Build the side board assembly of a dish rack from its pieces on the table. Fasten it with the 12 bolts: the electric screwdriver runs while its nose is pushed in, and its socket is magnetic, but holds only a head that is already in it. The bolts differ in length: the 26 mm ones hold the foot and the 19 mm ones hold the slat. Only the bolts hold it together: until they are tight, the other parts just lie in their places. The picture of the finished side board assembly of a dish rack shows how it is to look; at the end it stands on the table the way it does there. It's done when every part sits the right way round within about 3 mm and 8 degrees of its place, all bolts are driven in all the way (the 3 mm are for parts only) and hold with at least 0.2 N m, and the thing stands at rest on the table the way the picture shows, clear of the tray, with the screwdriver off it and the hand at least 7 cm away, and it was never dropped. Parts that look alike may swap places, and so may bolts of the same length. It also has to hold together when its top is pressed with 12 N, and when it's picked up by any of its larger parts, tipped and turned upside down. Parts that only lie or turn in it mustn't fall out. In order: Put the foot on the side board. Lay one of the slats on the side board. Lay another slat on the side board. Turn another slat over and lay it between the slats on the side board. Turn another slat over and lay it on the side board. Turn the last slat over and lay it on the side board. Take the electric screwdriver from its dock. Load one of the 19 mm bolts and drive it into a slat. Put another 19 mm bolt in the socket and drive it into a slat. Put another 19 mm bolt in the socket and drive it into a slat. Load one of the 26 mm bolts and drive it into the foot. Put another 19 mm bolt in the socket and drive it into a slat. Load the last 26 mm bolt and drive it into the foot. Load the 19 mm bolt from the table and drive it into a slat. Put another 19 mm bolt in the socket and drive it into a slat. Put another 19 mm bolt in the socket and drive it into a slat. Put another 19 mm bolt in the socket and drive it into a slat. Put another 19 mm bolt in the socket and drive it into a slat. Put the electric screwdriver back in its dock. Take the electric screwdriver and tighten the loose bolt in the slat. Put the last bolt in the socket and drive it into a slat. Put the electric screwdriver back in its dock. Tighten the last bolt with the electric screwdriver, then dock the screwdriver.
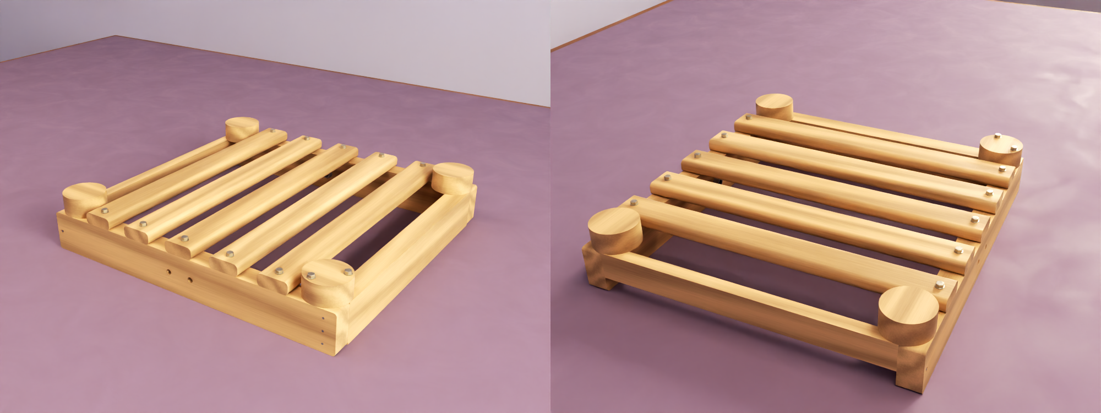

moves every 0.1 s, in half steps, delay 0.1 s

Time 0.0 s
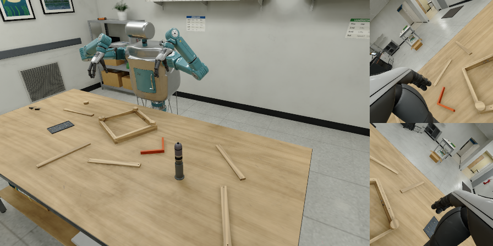C530 R359609613500600500449500414096t515488623i521606624m504606625e318590676 L465598576500600500551500586096t515512623i521394624m504394625e522606605

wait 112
R494500501501504496500 L493504496499502502500
R491500503500510488500e490494512 L484510487497504505500e510500507
R481502504501516479500e482486524 L471518479493508507500e521498516
R472500506503524471500e474482536 L462526470489512510500e521502519
R466502509504532462500e469482547 L450536463486516515500
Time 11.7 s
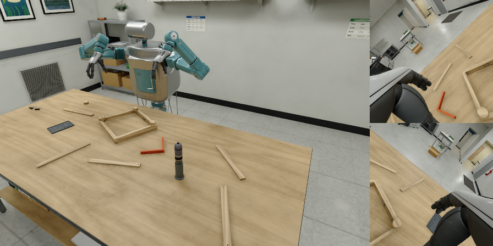C530 R356610614511599500442507419096t515488623i521606624m504606625e316589679 L461601573496600496554505584096t515512623i521394624m504394625e524606606

R462504511503536454500 L443544456485518516500
R462504511503538452500 L441550452482518517500
R465506510505538453500 L441554452482518517500
R467506510505538453500 L445560457482518517500
R467506510503538454500 L450564460480518516500
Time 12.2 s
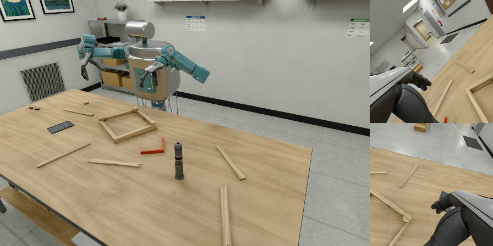C530 R348610616549587493427537442096t515488623i521606624m504606625e308591689 L445613561481597484565525572096t515512623i521394624m504394625e525613608

R467506510503540454500e478524541 L454560465481516514500
R472506510505540453500 L460552469482514512500
R473508511505538453500 L470538476487510508500
R475510510505538453500 L479524484491506506500
R475510510505538453500 L488512492
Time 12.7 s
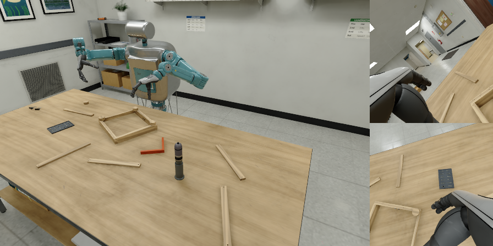C530 R341611618576559473435569469096t515488623i521606624m504606625e303599700 L434626552469591473570541558096t515512623i521394624m504394625e524624610

R476508511505538453500 L497504498
R480510513507538452500
R480512513507536452500
R478510512506536451500
R481510511506536451500
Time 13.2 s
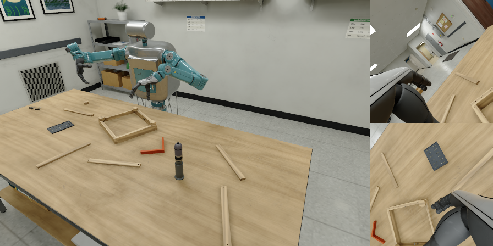C530 R335612620581526447465593492096t515488623i521606624m504606625e300607712 L433627551468591472570542558096t515512623i521394624m504394625e523625610

R483510511507534452500
R483510511508534451500
R485510509508534451500
R485510509508532451500
R487508508508532448500
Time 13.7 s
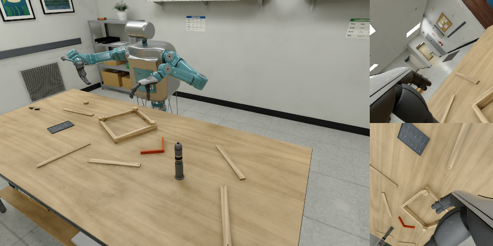C530 R330614622564497423509600503096t515488623i521606624m504606625e299613725 L433627552468591472570542558096t515512623i521394624m504394625e523625610

R487508508508532448500
R486508510510532449500
R485508509511532450500
R485506509511530450500
R487506508510528449500
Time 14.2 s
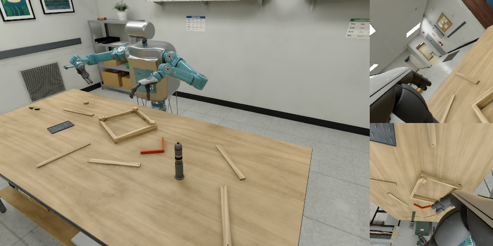C530 R325615624532481407555583502096t515488623i521606624m504606625e300615737 L433627552468591472570542558096t515512623i521394624m504394625e523625610

R487506508511528447500
R486506507512528448500
R484506506512528448500
R487506506512528448500
R487506506512528448500
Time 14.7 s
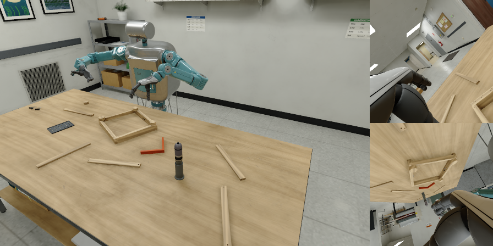C530 R320617625497484401587548490096t515488623i521606624m504606625e302613746 L433627552468591472570542558096t515512623i521394624m504394625e523625610

R486504507513528447500
R484504506513528447500
R485504505513526447500
R483504503515526448500
R482502502514526449500
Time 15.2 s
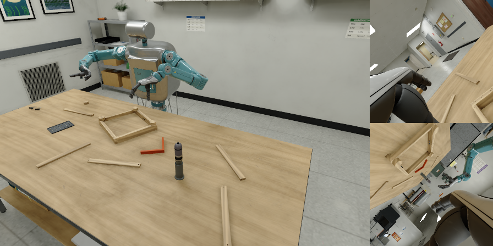C530 R315619627469505405595505469096t515488623i521606624m504606625e303610751 L433627552468591472570542558096t515512623i521394624m504394625e523625610

R486500503510520459500
R488500504508514469500
R489500502506512476500
R492500502508512477500
R492502502509512475500
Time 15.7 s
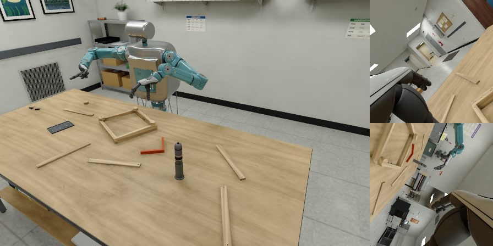C530 R311620628459525412586478454096t515488623i521606624m504606625e303605752 L433627552468591472570542558096t515512623i521394624m504394625e523625610

R487502501509514472500
R486504503510516471500
R486504503511516469500
R481504504512520463500
R476506504516524453500
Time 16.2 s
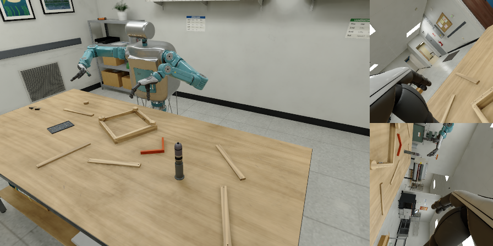C530 R308621629457544421570461440096t515488623i521606624m504606625e302600752 L434627552468591472570542558096t515512623i521394624m504394625e523625610

R476506504517528449500
R476506504517528449500
R475508505517528449500
R473506504515528448500
R475506502515530448500
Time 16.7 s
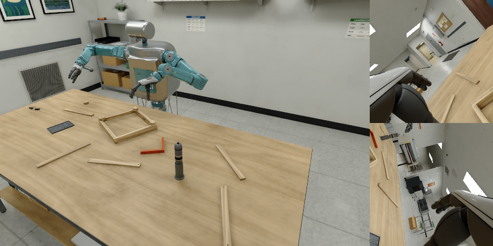C530 R301624631467573440530448420096t515488623i521606624m504606625e302596751 L433627552468591472570542558096t515512623i521394624m504394625e523625610

R475506502517530449500
R477506502515526455500
R482506502512522463500
R486504503509516472500
R490502501507510483500
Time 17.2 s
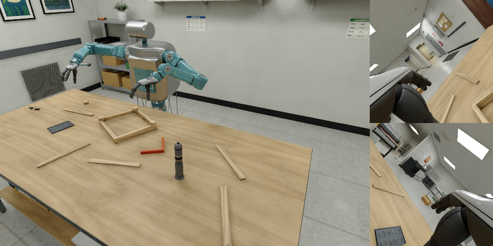C530 R296627632488589456489455411096t515488623i521606624m504606625e301594747 L433627551468591472570542558096t515512623i521394624m504394625e523625610

R496502499504504491500
hold
hold
hold
R500500500
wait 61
Ri501500500
Ri502500500m501500500
Rm502500500
Ri502500500m502500500
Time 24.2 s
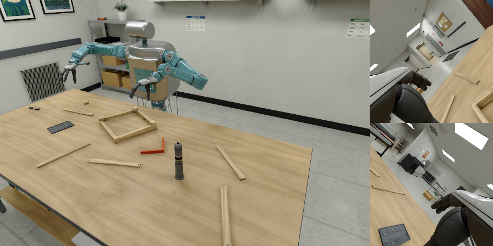C530 R296627632493591458484458411096t515488623i523605624m505606625e301593746 L433627552468591472570542558096t515512623i521394624m504394625e523625610

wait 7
Rt500502501i500495501m500498500
R499506509503496502500t500504501i500492501m500495500
R497514519506488506500t500506501i500492501m500493500
R495528533509478508500t500511501i500490500m500489500
R494540546513468509500t500512501i500489500m500488500
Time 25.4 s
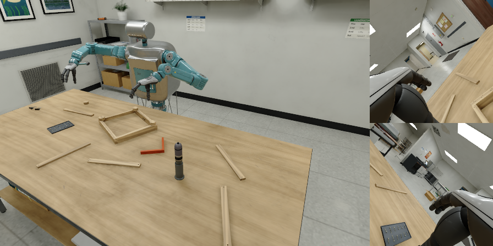C530 R295628634492591460488459409093t515491624i524597626m506601625e301594748 L434627551468591472570542558096t515512623i521394624m504394625e523625610

R493552558520460510500i500489500m500488500
R493560565522452514500t500506499i500496500m500489500
R494564568522446514500t500508499i500496500m500495500
R492566567521444511500t500504500i500500499m500499500
R492568567522444507500t500507500i499493500m500495500
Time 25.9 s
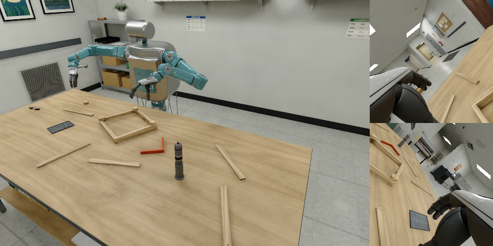C530 R294642650495596473527476407063t515507625i524585626m506585625e303598754 L433627552468591472570542558096t515512623i521394624m504394625e523625610

R493572565522446507500t501520498i499487499m500487498
R494574561521446504500t502534494i499481498m500481496
R493574555521446504500t500496500i501504500m500503500
R494568546519450503500i501511501
R495560540516456501500m500511502
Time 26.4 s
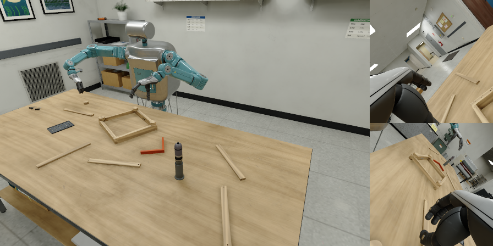C530 R292662667499599490570494429025t516531622i523571624m506571623e301599749 L434627552468591472570542558096t515512623i521394624m504394625e523625610

R497546529512468500500t499492500
R499530521509480501500
R501516510504490501500
R501506503
hold
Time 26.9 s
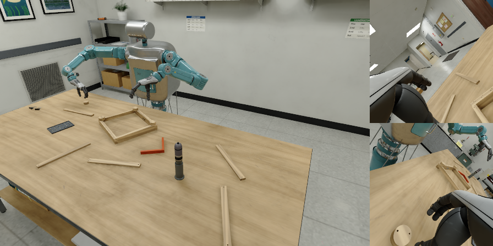C530 R291672675500600499586500449056t515511624i524582625m506582625e300600742 L433627552468591472570542558096t515512623i521394624m504394625e523625610

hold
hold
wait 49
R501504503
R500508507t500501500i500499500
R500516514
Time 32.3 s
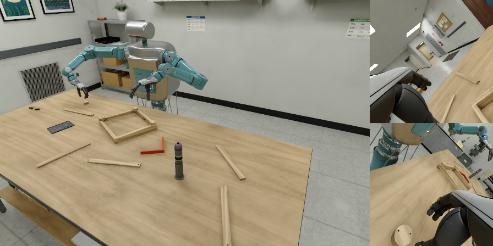C530 R292673675500600499586500449056t515511624i524582625m506582625e300600742 L433627551468591472570542558096t515512623i521394624m504394625e523625610

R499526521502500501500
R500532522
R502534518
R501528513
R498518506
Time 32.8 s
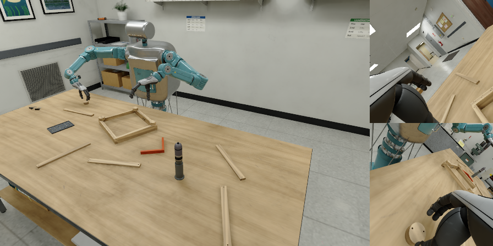C530 R292680680500600500586500449054t515512624i524581625m506582625e300602744 L433627552468591472570542558096t515512623i521394624m504394625e523625610

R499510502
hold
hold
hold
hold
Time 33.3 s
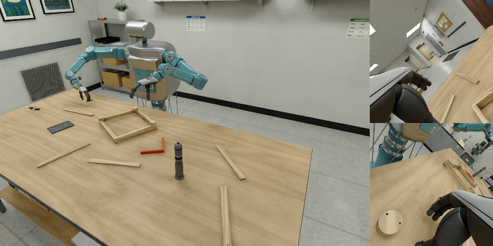C530 R291682681500600500586500449054t515512624i524581625m506582625e300602744 L433627552468591472570542558096t515512623i521394624m504394625e523625610

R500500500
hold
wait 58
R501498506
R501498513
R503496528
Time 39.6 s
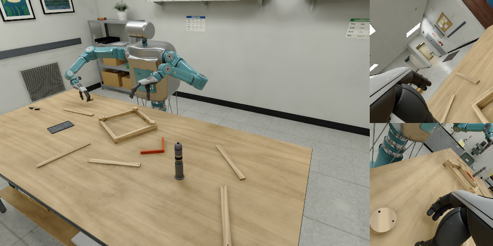C530 R292682681499600500586500449054t515512624i524581625m506582625e300602744 L433627551468591472570542558096t515512623i521394624m504394625e523625610

R505496544
R507494555
R509494559
R508496553
R506500545
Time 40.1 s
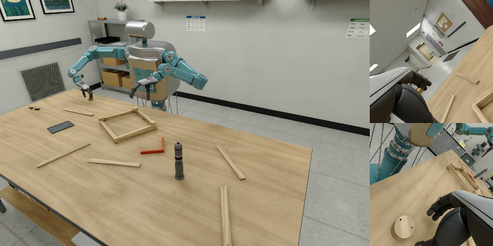C530 R293681692499600500586501449054t515512624i524581625m506582625e304603756 L433627552468591472570542558096t515512623i521394624m504394625e523625610

R505506532501500498500
R504510519
R502508508
hold
hold
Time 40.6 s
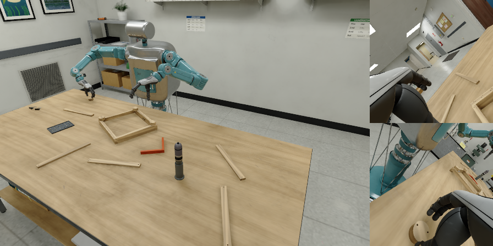C530 R294682700500600500586500449054t515512624i524581625m506582625e307604761 L433627552468591472570542558096t515512623i521394624m504394625e523625610

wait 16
R500502500
R501506498
R501512498
R501522498
R500528500t500502500i500498500m500498500
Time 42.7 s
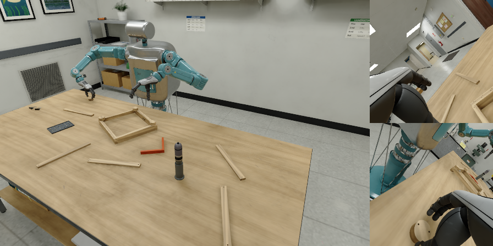C530 R294684700500600500586500449054t515512624i524581625m506582625e306604761 L434627552468591472570542558096t515512623i521394624m504394625e523625610

R500522500t500508500i500492500m500492500
R500512500t500512500i500488500m500488500
Rt500511500i500488500m500488500
R500502500t500509500i500494500m500495500
Rt500500499i499499500m500500499
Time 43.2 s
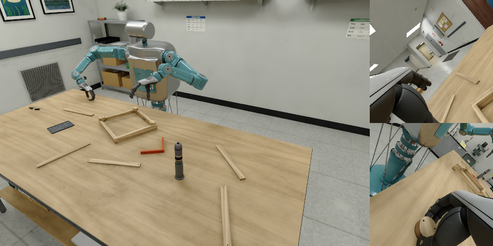C530 R295688700500600500586500449035t515521625i524571626m506571626e305604759 L434627552468591472570542558096t515512623i521394624m504394625e523625610

Rt501505499i499497499m500499499
Rt501509498i499495499m500497499
Rm500496499
Rt501510498i499493499m500495499
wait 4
Rt500510498
hold
hold
hold
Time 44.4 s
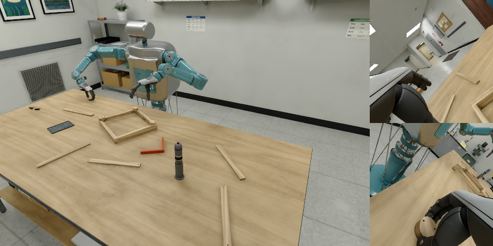C530 R294688700500600500586500449034t515521624i524571626m506571625e305604759 L434627552468591472570542558096t515512623i521394624m504394625e523625610

hold
hold
hold
hold
hold
hold
hold
hold
hold
hold
hold
Rt501510498
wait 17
R500496500
R500492500
R500482500
R500472500
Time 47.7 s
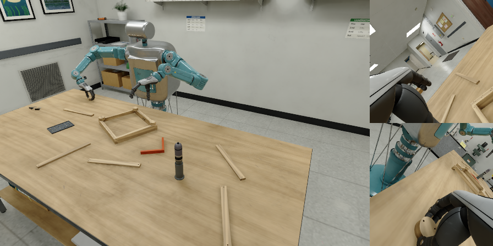C530 R294687700500600500586500449034t515521624i524571626m506571625e305604759 L433627552468591472570542558096t515512623i521394624m504394625e523625610

R498458499
R498450499
R500448500
R502454501t502510499
R500464500
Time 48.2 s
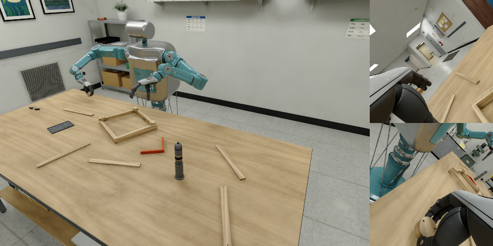C530 R294676700500600500586500449034t515521624i524571626m506571625e308603763 L433627552468591472570542558096t515512623i521394624m504394625e523625610

R500476500
R500488500t501510498
hold
hold
Rt500510498
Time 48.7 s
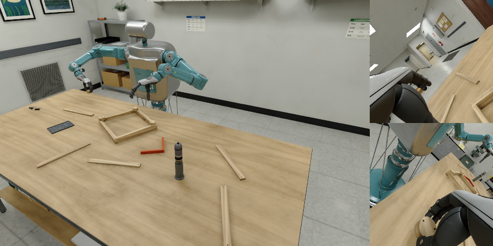C530 R294670700500600500586500449034t516521624i524571626m506570625e308603765 L433627552468591472570542558096t515512623i521394624m504394625e523625610

hold
Ri500494498
hold
hold
R500498500
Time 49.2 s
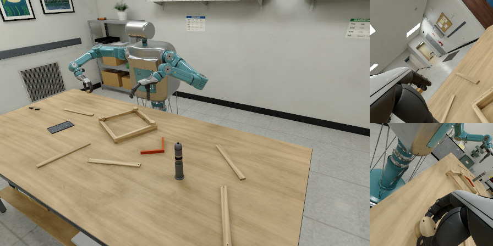C530 R294671700500600500586500449034t515521624i525570625m506570625e308603765 L433627552468591472570542558096t515512623i521394624m504394625e523625610

R500492500
R500480500
R499466502e505506508
R499458502
R500454500t501510498
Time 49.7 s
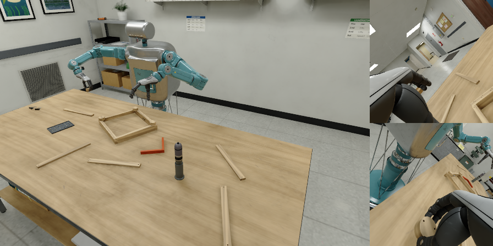C530 R294665700500600500586500449034t515521624i525570625m506570625e309603766 L434627552468591473570542558096t515512623i521394624m504394625e523625610

R500458500
R500470500
R500482500
R498492499
R500496500
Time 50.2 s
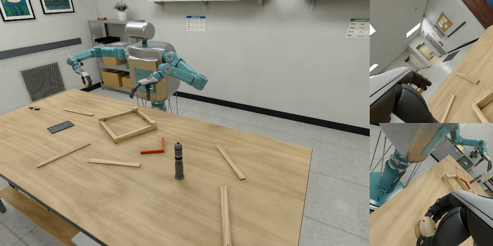C530 R294657700500600500586500449034t515521624i525570625m506570625e310603767 L433627551468591472570542558096t515512623i521394624m504394625e523626610

hold
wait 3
Rt502510498
hold
hold
R498500499
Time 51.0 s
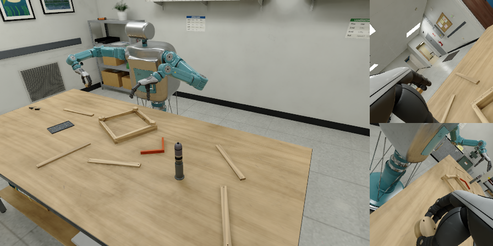C530 R294657700500600500586500449034t516521624i525570625m506570625e310603767 L433627552468591472570542558096t515512623i521394624m504394625e523626610

R496500495500502500500
R488498490500504500500
R478496479500508500500t500510498
R468494465500514500500
R459490449500520500500
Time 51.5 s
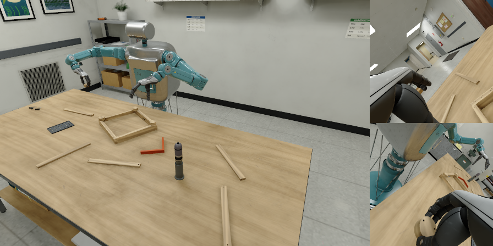C530 R292656697500600500584500446034t516521624i525570625m506570625e308603765 L434627552468591472570542558096t515512623i521394624m504394625e523626610

R455486430500526500500
R459482413500532500500
R466482399499536502500
R476482384501540503500e478506431
R489484374501542503500e481518427 Le502496501
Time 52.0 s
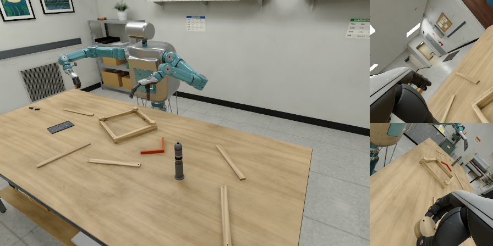C530 R281653678501600500568500427034t515521624i525570625m506570625e302600750 L433627552468591472570542558096t515512623i521394624m504394625e523626610

R503488368499544502500e486524426
R515488371497546501500e492526428
R524492375497544501500t501510499e495530427
R533494376499542502500e499532425
R543494380499542502500e504534421
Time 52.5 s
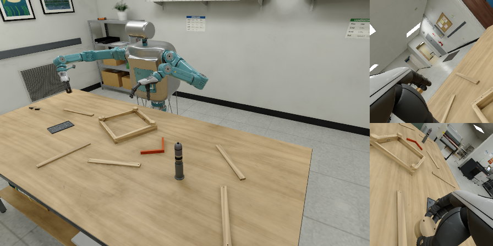C530 R282649644501600501535501406034t515521624i525570625m506570625e298606730 L434627552468591472570542558096t515512623i521394624m504394625e523625610

R549494384499542502500e510534418
R557496387499540502500e519534412
R565498390499540502500e527534408
R569498395498540503500e535532406
R570500405498538503500e540528409
